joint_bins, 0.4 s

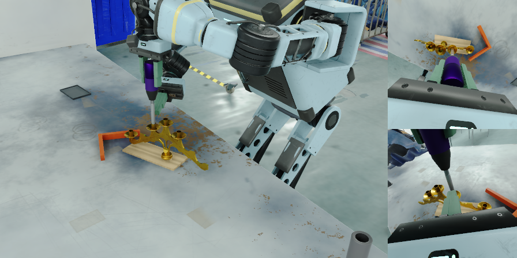R joints 68 30 -65 128 6 -55 45, 485 23 896, 69 63 -34, 67 -74 0, 0. L joints 126 18 -80 90 95 -102 -87, 511 47 1003, 0 0 -100, 34 -94 0, 36. Torso joints 376. Base. Camera 1000 1012 1442, -48 -73 -48, -84 54 1

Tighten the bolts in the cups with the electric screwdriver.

128 128 128 128 128 128 128 0 120 126 138 128 120 120 129 1 128 128 128 128
